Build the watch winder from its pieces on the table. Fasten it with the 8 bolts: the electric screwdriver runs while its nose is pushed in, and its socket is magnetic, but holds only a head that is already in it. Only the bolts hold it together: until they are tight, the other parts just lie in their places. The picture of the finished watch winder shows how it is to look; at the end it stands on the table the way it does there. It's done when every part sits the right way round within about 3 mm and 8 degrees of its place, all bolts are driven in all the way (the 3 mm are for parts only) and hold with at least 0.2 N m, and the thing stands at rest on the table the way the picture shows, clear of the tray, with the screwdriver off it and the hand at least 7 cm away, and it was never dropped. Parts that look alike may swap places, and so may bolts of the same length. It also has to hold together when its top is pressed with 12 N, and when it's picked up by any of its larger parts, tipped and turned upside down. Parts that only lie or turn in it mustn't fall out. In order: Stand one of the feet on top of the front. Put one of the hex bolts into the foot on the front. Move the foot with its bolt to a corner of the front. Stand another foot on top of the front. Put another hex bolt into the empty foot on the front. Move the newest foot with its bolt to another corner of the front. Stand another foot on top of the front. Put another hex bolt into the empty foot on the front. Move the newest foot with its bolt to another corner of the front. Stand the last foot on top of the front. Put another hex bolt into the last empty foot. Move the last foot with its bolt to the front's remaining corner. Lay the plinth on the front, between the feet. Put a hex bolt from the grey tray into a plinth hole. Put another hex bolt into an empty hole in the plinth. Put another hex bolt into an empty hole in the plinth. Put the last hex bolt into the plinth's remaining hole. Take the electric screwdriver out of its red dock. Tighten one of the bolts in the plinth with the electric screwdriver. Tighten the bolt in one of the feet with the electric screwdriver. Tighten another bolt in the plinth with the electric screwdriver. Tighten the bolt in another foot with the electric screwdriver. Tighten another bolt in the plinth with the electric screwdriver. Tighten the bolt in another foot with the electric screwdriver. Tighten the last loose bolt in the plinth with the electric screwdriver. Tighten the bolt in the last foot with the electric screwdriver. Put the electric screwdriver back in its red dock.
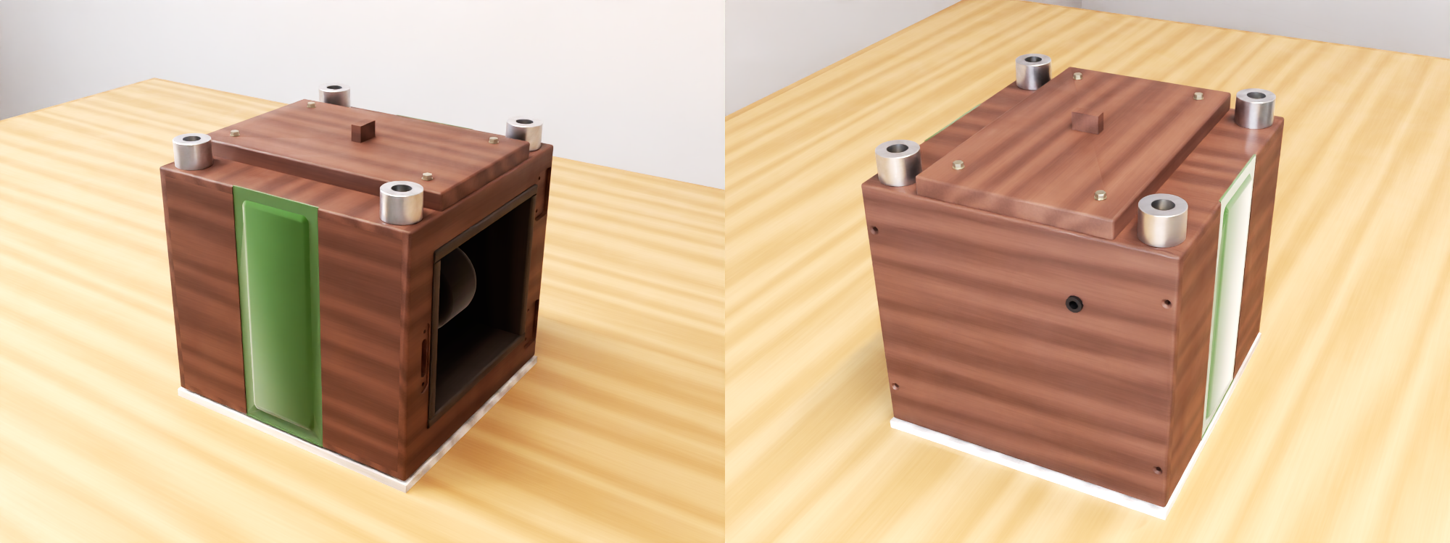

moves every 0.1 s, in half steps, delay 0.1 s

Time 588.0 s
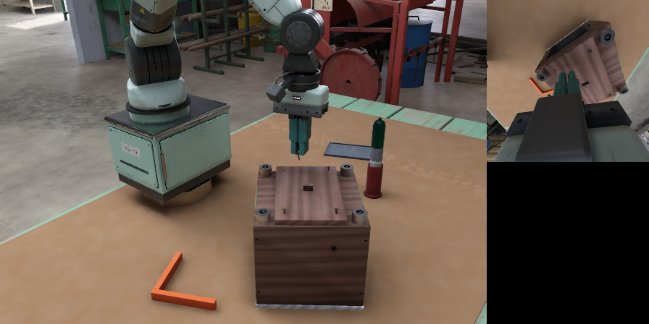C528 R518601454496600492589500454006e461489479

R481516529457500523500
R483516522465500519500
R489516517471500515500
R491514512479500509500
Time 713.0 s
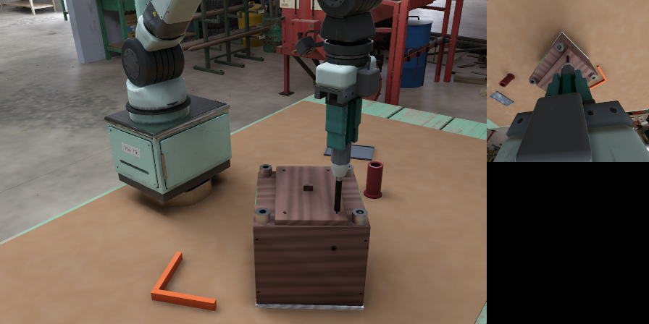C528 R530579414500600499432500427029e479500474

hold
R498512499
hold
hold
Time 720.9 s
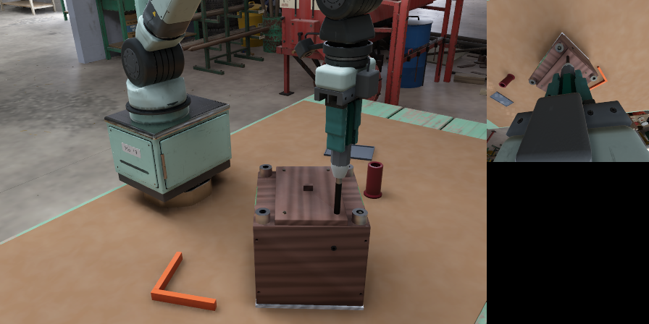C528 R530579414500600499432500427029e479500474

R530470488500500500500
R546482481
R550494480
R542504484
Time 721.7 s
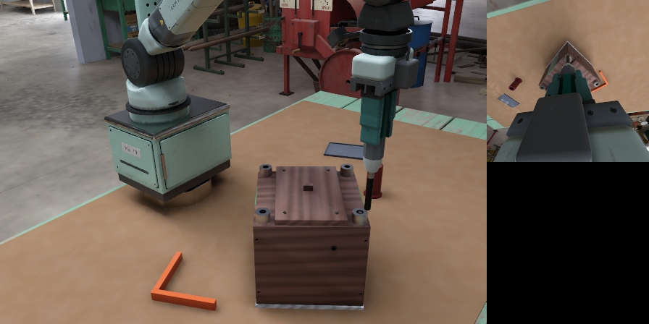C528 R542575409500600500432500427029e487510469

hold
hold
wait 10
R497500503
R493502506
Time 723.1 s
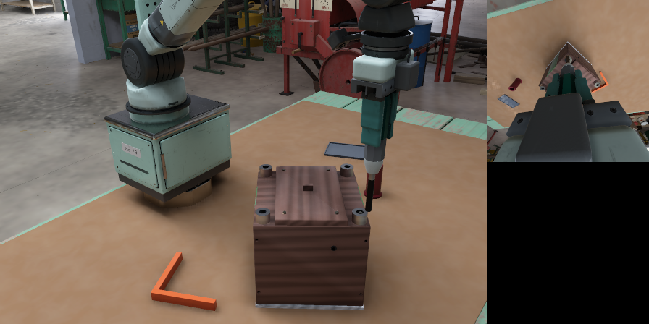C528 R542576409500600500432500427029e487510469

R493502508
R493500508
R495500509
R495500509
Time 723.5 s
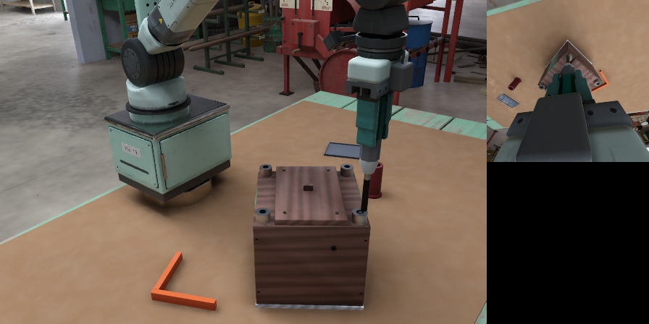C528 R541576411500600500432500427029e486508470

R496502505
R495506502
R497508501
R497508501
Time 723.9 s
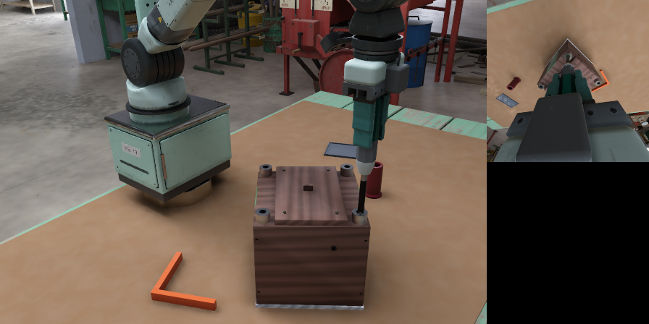C528 R540578412500600500432500427029e485507471

R499508502
R500512500
R500496500
R500494500
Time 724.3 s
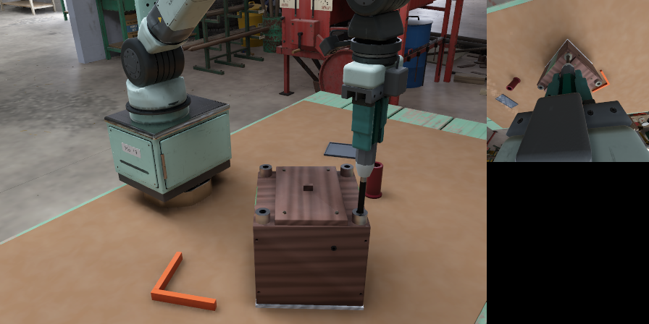C528 R540578412500600500432500427029e485507471

hold
hold
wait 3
R500500500
R500502500
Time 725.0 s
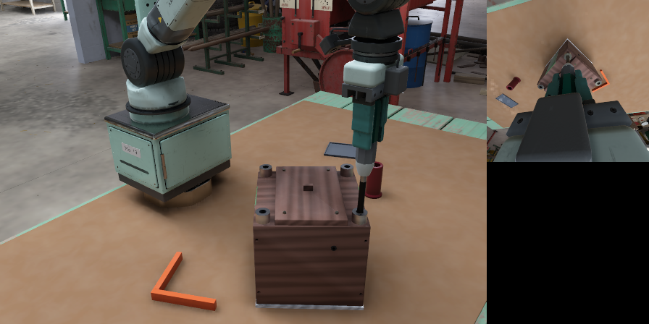C528 R540578412500600500432500427029e485507471

R500502500
R500502500
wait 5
R499500502
hold
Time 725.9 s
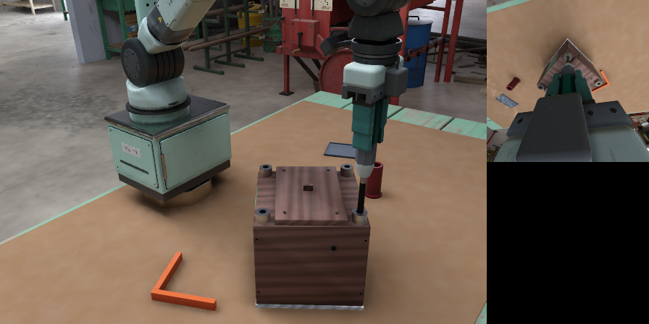C528 R540579412500600500432500427029e485507471

R497502503
hold
hold
R500500500
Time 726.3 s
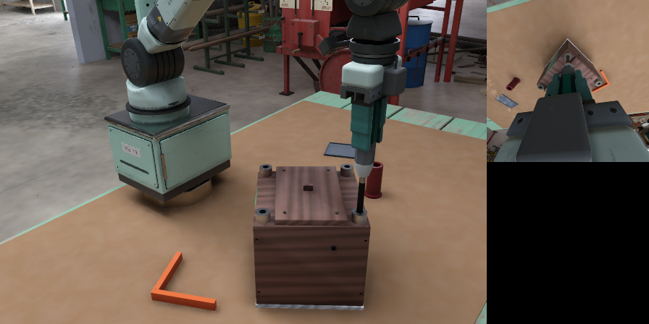C528 R539579412501600499432500427029e485506472

hold
hold
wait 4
R501500496
R502500494
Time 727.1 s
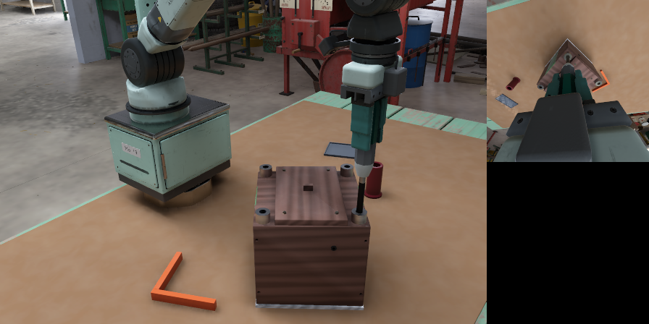C528 R539579412500600499432500427029e485506472

hold
hold
R500500500
hold
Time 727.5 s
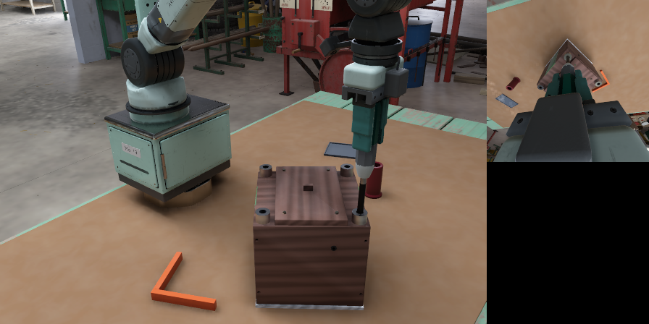C528 R540579411500600500432500427029e485507471

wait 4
R500502500
R500504500
R500508500
R499510502
hold
R500508500
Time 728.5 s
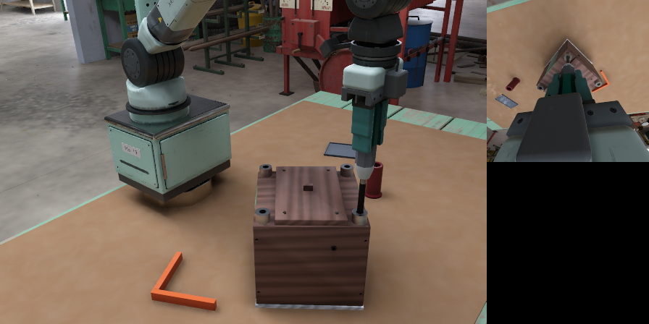C528 R539579412500600499432500427029e485507471

hold
R500510500
hold
R500510500
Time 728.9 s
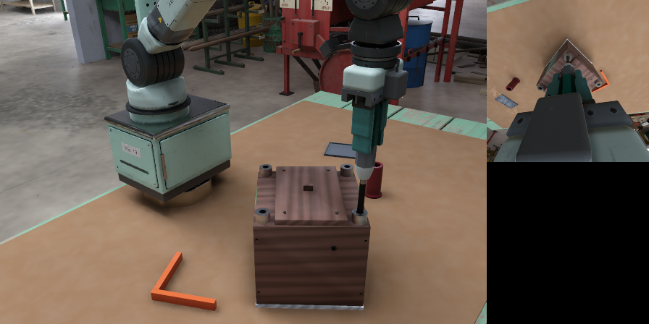C528 R539580412500600500432500427029e485507471

hold
R500510500
hold
R500510500
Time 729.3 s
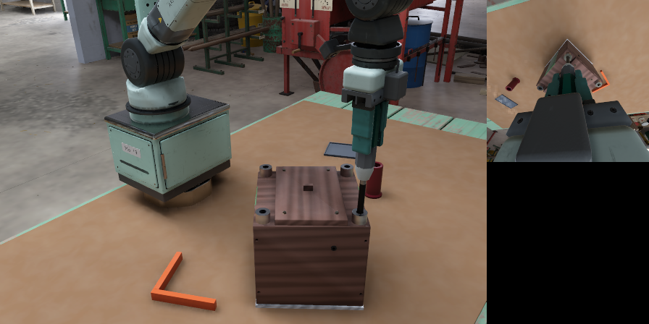C528 R540580412500600500432500427029e485507471

hold
R500510500
hold
R500510500
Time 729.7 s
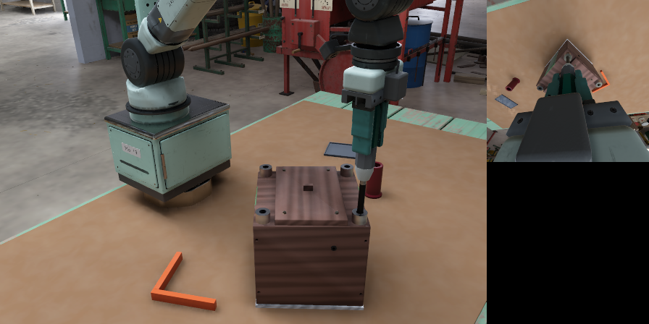C528 R540580412500600500432500427029e485507471

hold
hold
hold
hold
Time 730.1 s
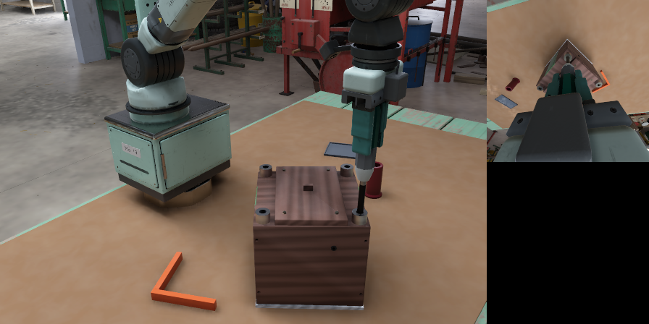C528 R540580412500600500432500427029e485507471

R500510500
R500512500
hold
R500512500
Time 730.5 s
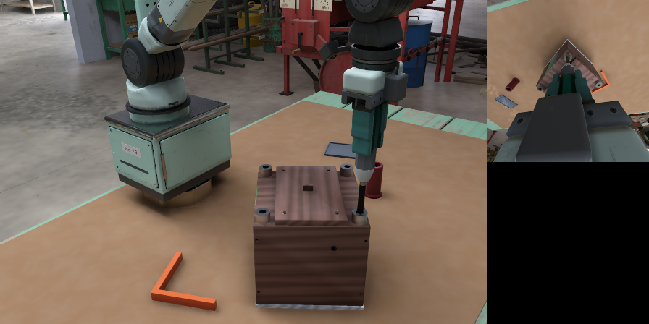C528 R540580412500600500432500427029e485507471

R500514500
hold
hold
hold
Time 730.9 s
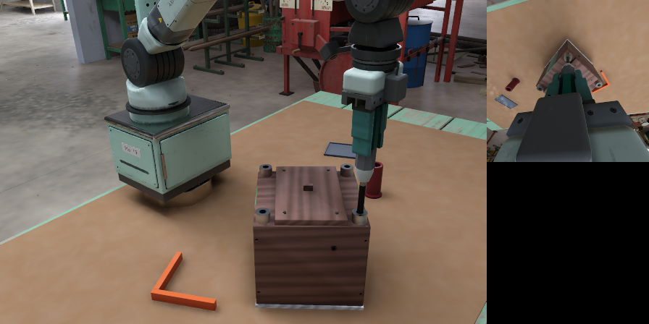C528 R540581412500600500432500427029e485507471

R500514500
hold
hold
R500514500
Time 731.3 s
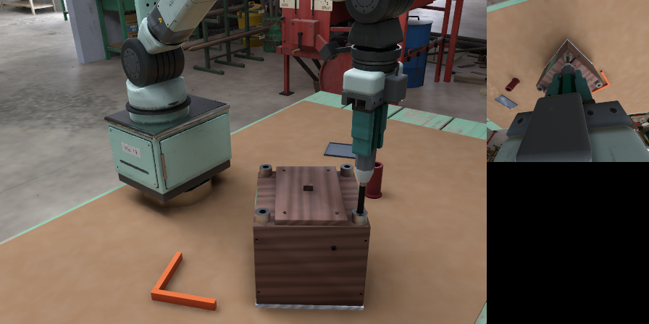C528 R540581412500600500432500427029e485507471

hold
hold
R500514500
hold
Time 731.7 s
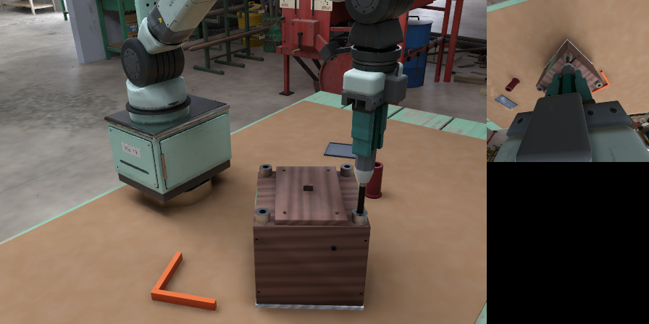C528 R540581412500600500432500427029e485507471

hold
R500514500
hold
R500514500
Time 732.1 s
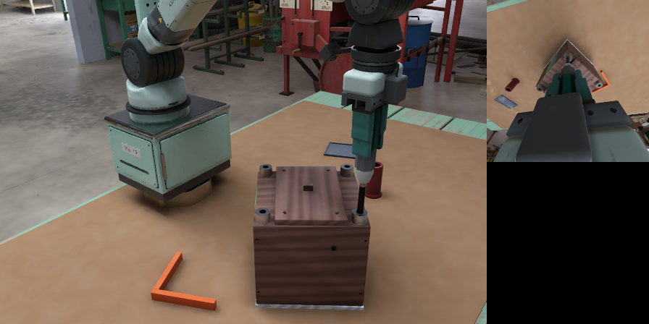C528 R540581412500600500432500427029e485507471

hold
hold
R500514500
hold
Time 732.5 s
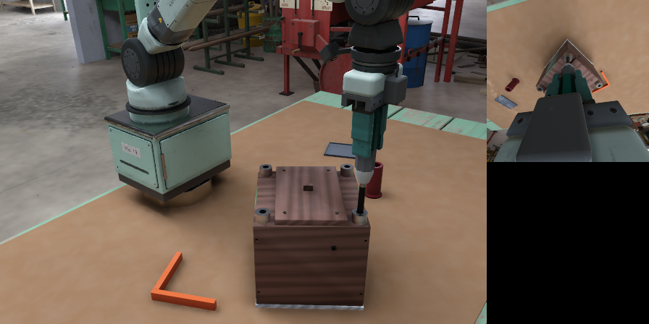C528 R540581412500600500432500427029e485507471

R500514500
hold
hold
hold
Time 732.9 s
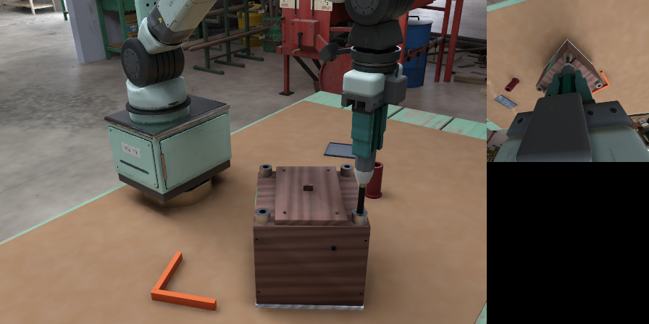C528 R539581412500600500432500427029e485507471

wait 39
R500510500
R500488500
R502462501
R506456513500498500500
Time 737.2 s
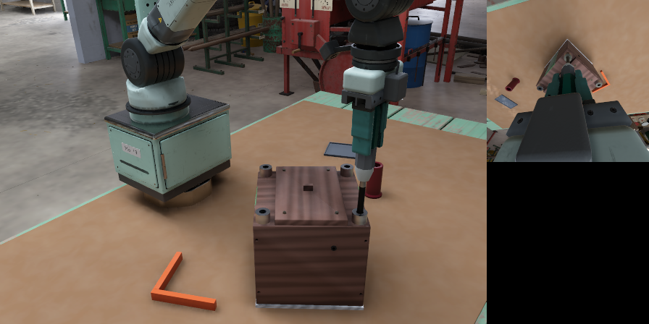C528 R540580412500600500432500427029e485507471

R512462530500492500500
R522482562500482500500
R531498584500474500500
R533508595500470500500
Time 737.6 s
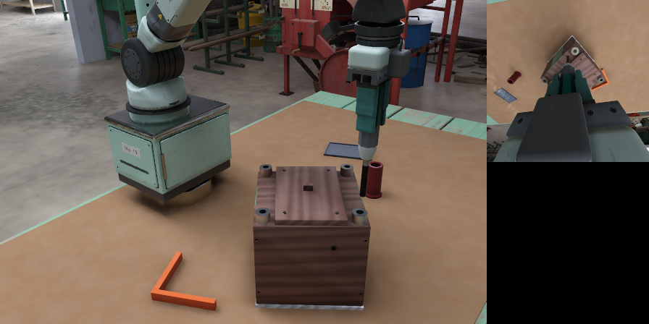C528 R543574421500600500439500421029e485503475

R532514593500472500500
R531518595500472500500
R531524595500472500500
R533526594501472498500
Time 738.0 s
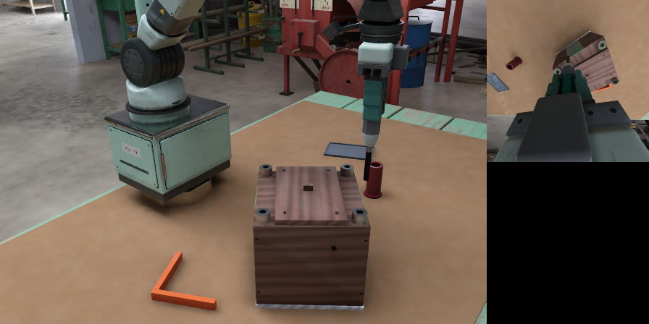C528 R550578440500600499457499410029e485497484

R535530594501470498500
R536528592500472500500
R536528592500472500500
R538530593500472500500
